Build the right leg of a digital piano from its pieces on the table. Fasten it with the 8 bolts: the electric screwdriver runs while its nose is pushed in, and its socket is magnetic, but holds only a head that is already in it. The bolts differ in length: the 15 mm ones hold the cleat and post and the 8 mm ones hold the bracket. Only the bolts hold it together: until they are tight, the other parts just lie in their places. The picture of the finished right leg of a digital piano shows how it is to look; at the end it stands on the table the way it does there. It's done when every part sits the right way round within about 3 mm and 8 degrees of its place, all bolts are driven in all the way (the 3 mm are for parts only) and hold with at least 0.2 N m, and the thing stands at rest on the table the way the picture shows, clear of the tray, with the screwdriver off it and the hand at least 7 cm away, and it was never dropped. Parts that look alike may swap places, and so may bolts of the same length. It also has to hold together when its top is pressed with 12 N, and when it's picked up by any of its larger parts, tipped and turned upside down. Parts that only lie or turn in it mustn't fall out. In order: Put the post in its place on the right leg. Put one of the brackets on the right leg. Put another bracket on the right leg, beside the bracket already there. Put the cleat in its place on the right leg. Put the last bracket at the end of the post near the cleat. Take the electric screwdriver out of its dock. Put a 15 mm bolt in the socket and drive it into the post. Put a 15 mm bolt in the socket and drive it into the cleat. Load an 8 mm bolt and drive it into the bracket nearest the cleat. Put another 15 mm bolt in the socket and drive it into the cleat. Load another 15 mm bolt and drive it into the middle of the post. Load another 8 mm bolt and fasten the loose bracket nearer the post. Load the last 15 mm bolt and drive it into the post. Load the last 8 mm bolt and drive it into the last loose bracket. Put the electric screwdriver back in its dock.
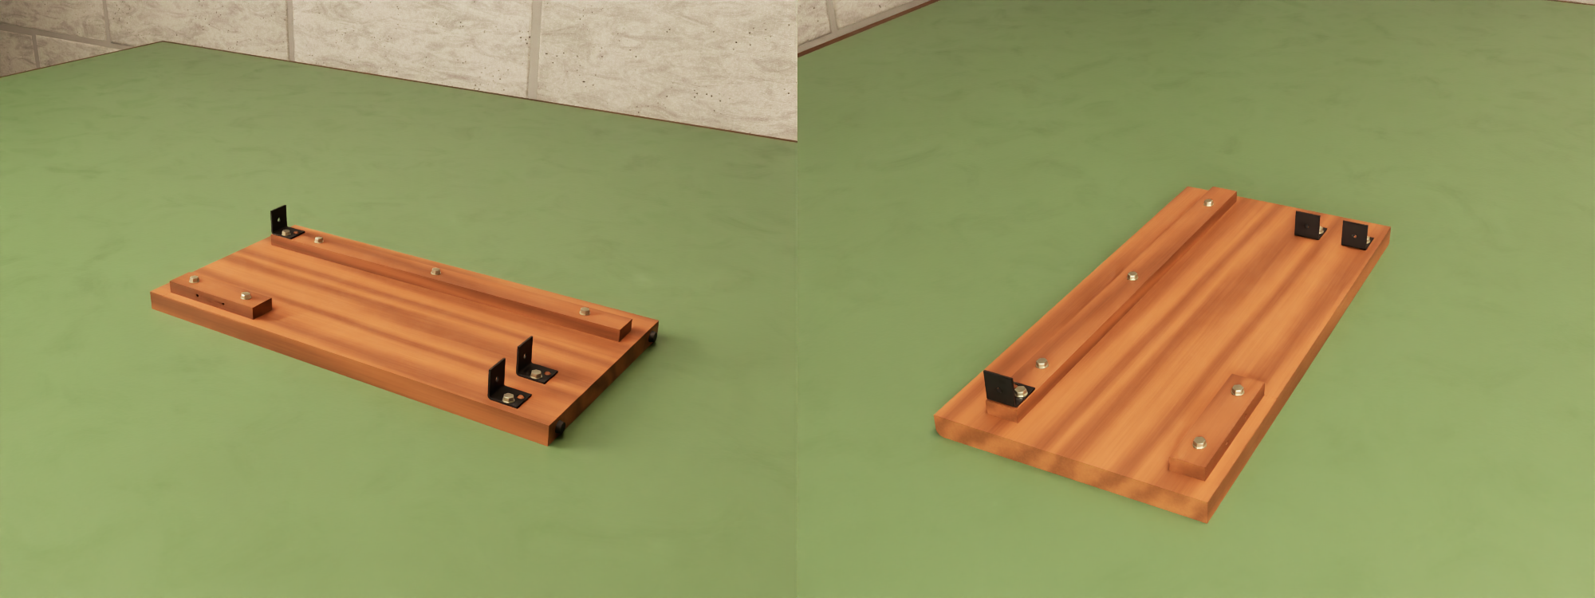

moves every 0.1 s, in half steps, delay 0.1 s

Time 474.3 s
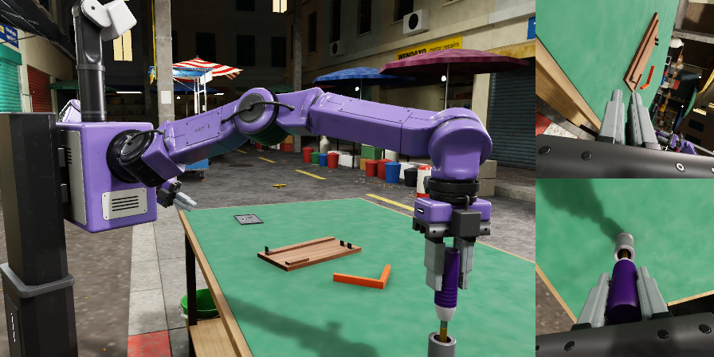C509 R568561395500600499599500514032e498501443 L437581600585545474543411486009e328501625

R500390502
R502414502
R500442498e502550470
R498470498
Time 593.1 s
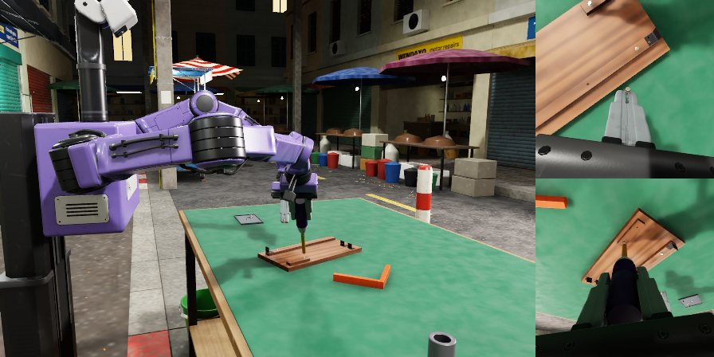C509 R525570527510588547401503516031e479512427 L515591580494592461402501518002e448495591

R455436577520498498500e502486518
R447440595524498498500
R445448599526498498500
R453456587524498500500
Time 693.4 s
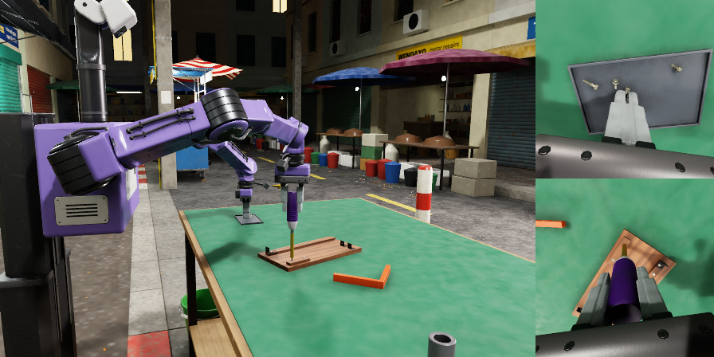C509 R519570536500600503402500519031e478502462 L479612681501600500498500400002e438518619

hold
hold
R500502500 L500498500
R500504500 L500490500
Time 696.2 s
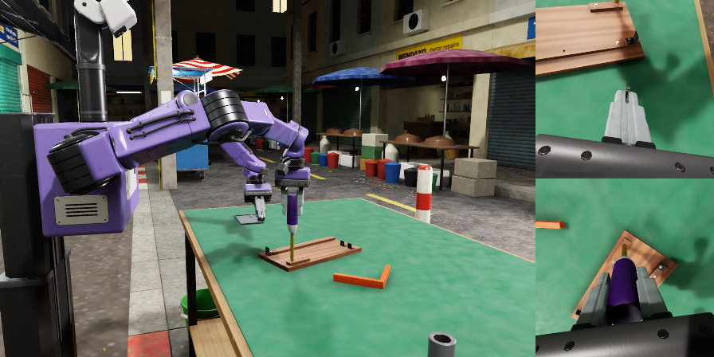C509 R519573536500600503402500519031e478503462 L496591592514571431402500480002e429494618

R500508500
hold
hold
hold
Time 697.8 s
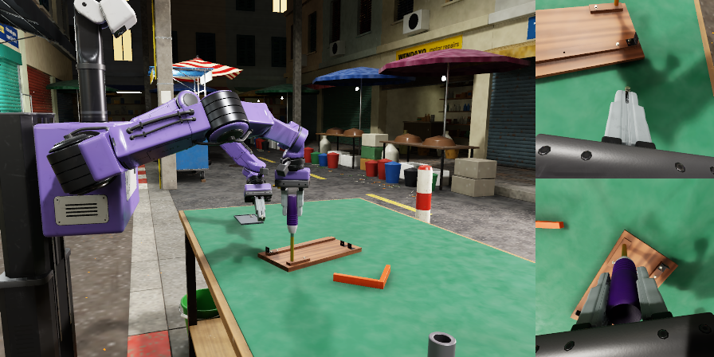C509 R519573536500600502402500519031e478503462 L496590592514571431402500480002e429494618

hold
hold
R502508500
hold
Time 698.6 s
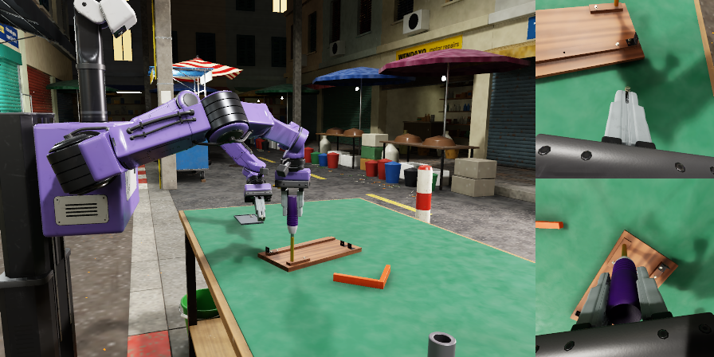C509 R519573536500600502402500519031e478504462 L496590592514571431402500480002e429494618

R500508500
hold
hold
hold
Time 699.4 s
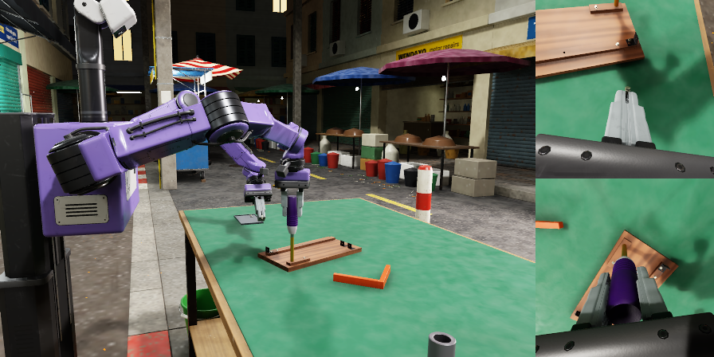C509 R519574536500600502402500519031e478504462 L496590592514571431402500480002e429494618

hold
R502506500
R502502500
R502498500
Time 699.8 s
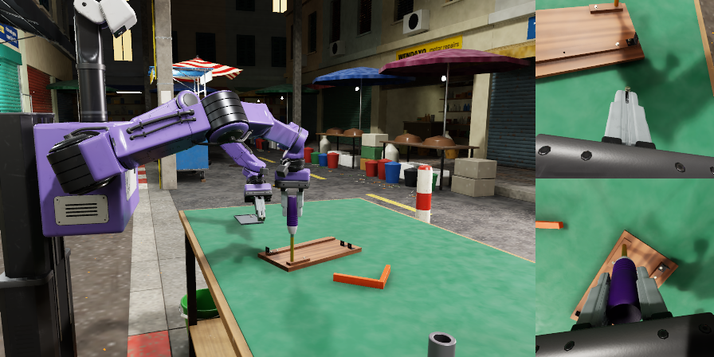C509 R519573536500600502402500519031e478504462 L496590592514571431402500480002e429494618

R500496500
hold
R500500500
hold
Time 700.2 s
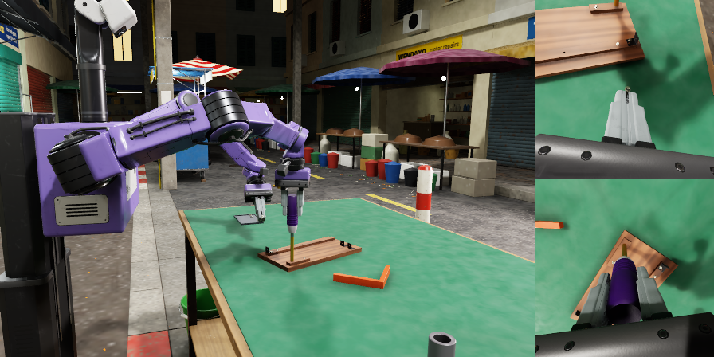C509 R519573536500600502402500519031e478503462 L496591592514571431402500480002e429494618

hold
hold
hold
hold
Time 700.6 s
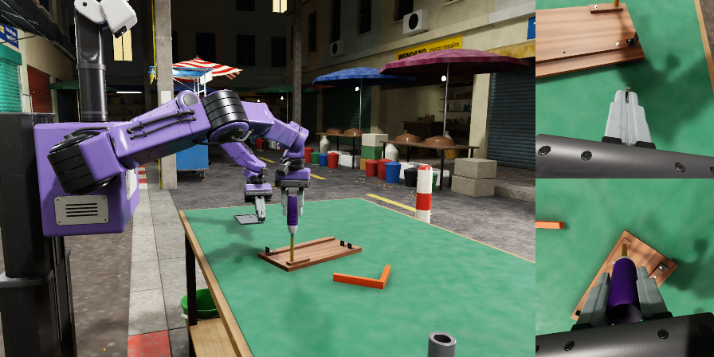C509 R519573536500600502402500519031e478503462 L496591592514571431402500480002e429494618

hold
hold
hold
R502500494504500500500
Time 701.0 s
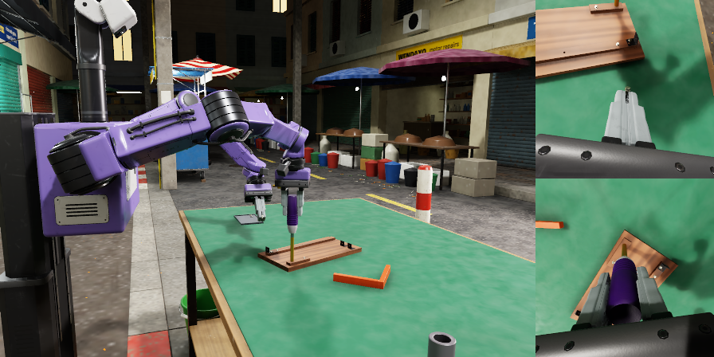C509 R519573536500600502402500519031e478503462 L496591592514571431402500480002e429494618

R502502486510500500500
R504504470522500500500
R503504458532500500500e512510396
R503506448538500501500
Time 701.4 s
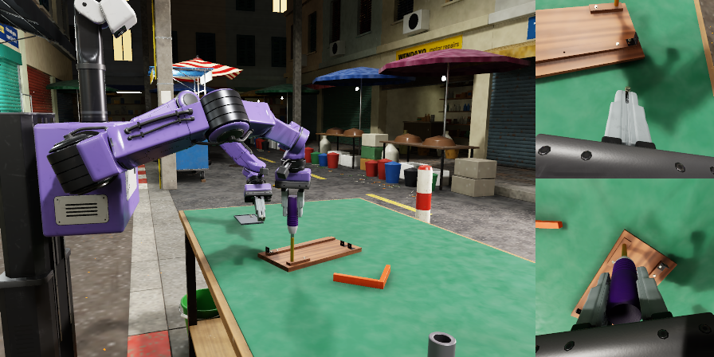C509 R519573533500599510402498519031e479503457 L496590592514571431402500480002e429494618

R501510442540500501500
R501512442540500501500
R501510446538500501500
R501506452532500502500
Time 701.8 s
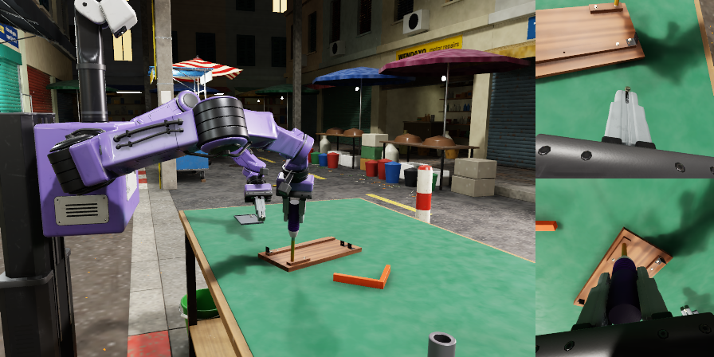C509 R520574525500594535402493517031e480507435 L496591592514571431402500480002e429494618

R501496458526500502500
R500488472516500502500 L498500500
R498484484510500502500
R500488494
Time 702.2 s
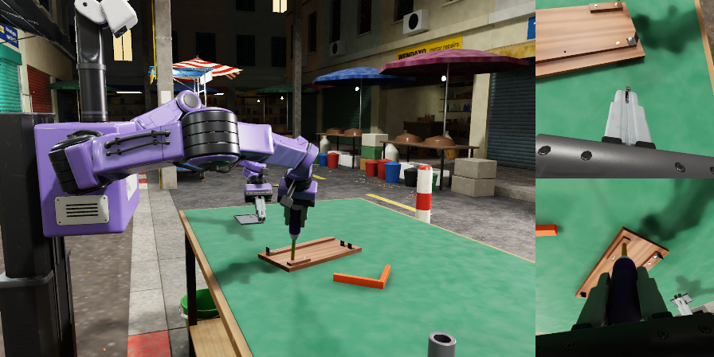C509 R520574518499587549402489516031e477512421 L496591591514571431402500480002e429494618

R500492498
hold
hold
hold
hold
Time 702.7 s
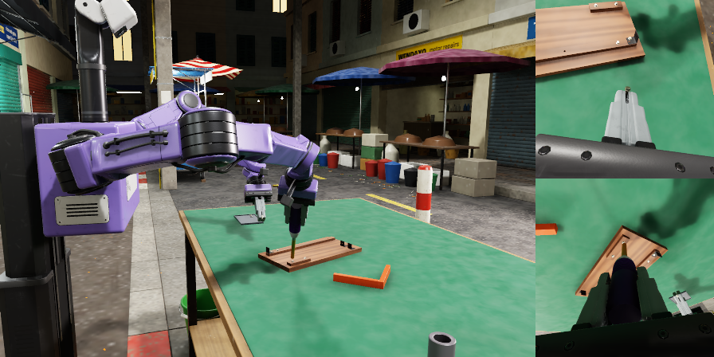C509 R520573518498587549402489516031e477512420 L496591592514571431402500480002e429494618

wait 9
R500492500
R498484502
R494470512502500500500
R488460526504500500500e502492510
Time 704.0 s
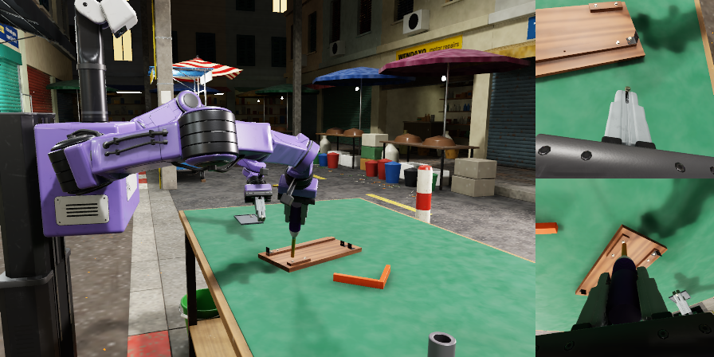C509 R520571518498587549402489516031e477511420 L496591592514571431402500480002e429494618

R481454552508498502500
R473452578510498506500
R464456601514496508500
R458458613516496508500e519494564
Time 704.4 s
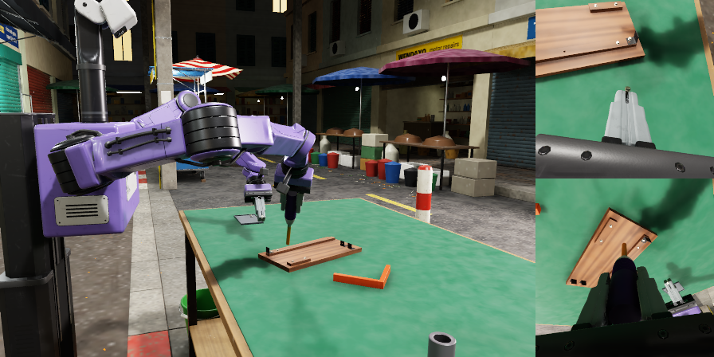C509 R516564529496585553402486514031e478509426 L496591592514571431402500480002e429494618

R454464621516496506500
R452466623516496506500
R452468621516498508500e513502576
R452468615516498508500
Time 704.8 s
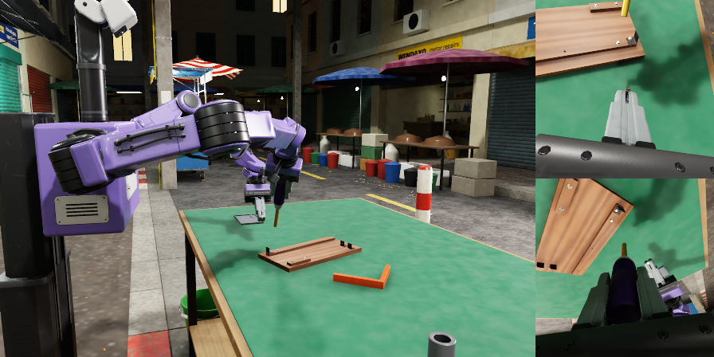C509 R509559547492580559402482511031e480508435 L496591592514571431402500480002e429494618

R461472591514498506500
R471478564
R485486536506498502500
R492492516
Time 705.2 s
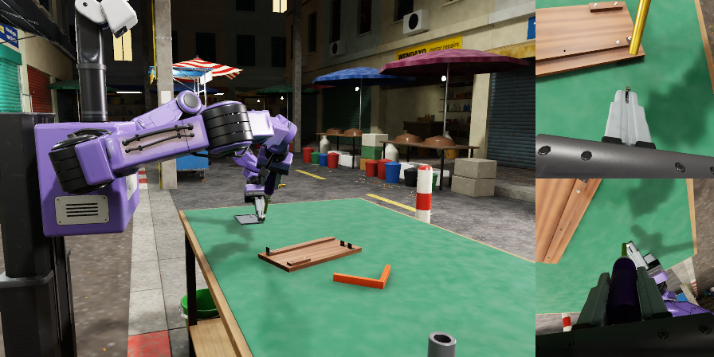C509 R503554562488576564403478508031e481508447 L496591592514571431402500480002e429494618

hold
hold
hold
hold
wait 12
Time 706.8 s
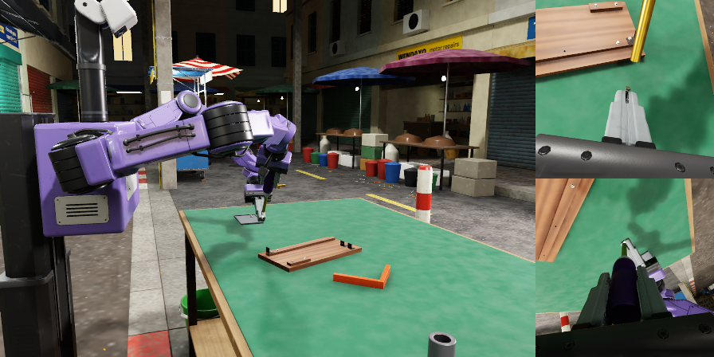C509 R503554563488575565403477508031e481508447 L496591592514571431402500480002e429494618

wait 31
R498500502
R498504508
R496512516
R496522524
R494526526
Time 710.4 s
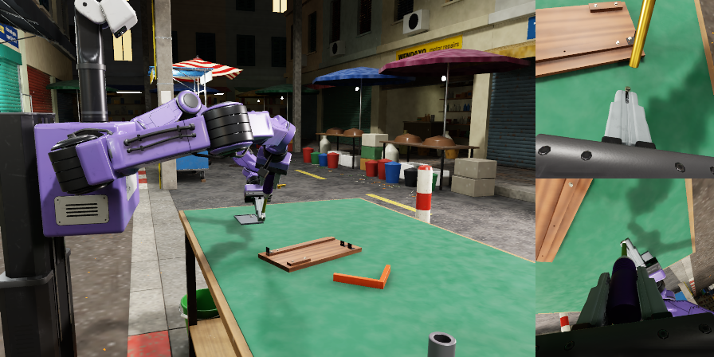C509 R502556565488575565403477508031e481509450 L496591592514571431402500480002e429494618

R496522522
R496514514
R498508506
R500502504502490490500
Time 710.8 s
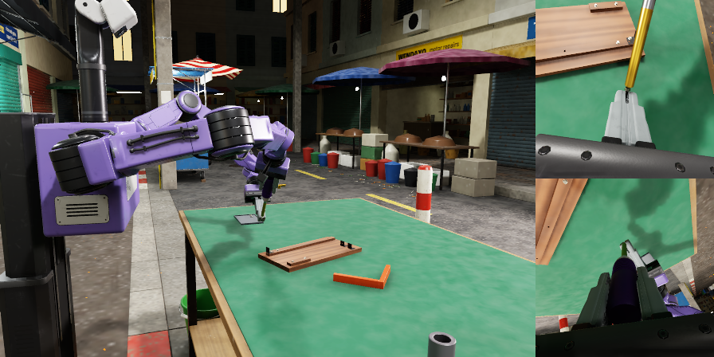C509 R502560568488575565403477508031e482510452 L496591592514571431402500480002e429494618

R500498504505464466500e504522502 L500498500
R496496506509436444500
R490498504513418428500
R486500500515410422500
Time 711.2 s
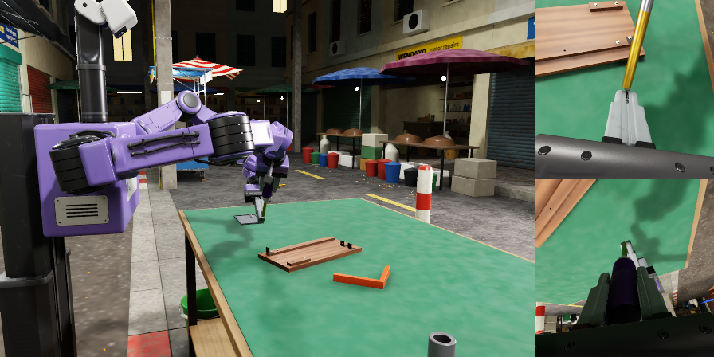C509 R501559569488576564402503479031e482514453 L496591592514571431402500480002e428494618

R486504494515410422500
R494504494511430440500
R502502498502484486500e502514502
R508500504495538534500 L500498498
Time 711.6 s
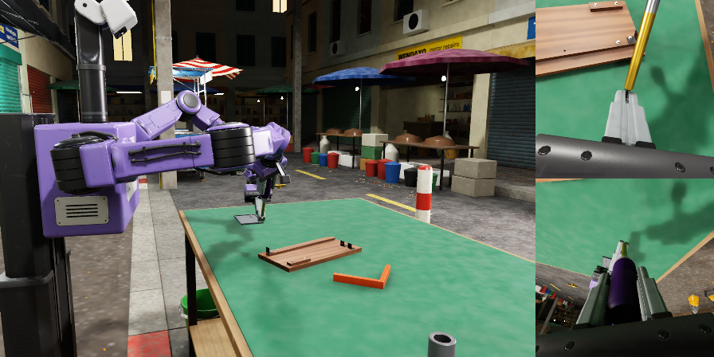C509 R499560568489575565425536445031e483518451 L496591592514571431402500480002e429494618

R506498508489574566500
R504498506487588576500
R504500502487592578500e496464506
R504502498491572560500
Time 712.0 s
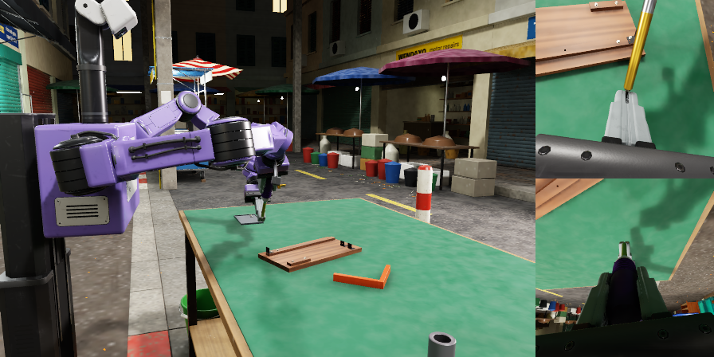C509 R501559569488576564403504477031e482515452 L496591592514571431402500480002e428494618

R502502500498516512500
R498502500507460464500
R494500502511422432500
R492500502513408420500e504538496
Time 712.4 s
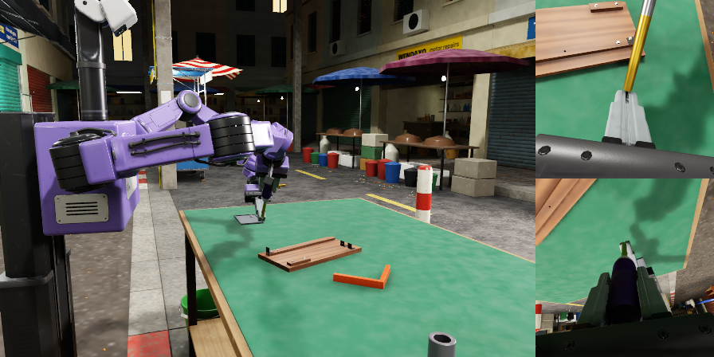C509 R501560569488575565403504477031e482514452 L496591592514571431402500480001e429493618

R490500500515404416500
R492500498513420430500
R496498500507464466500
R498498500502500500500
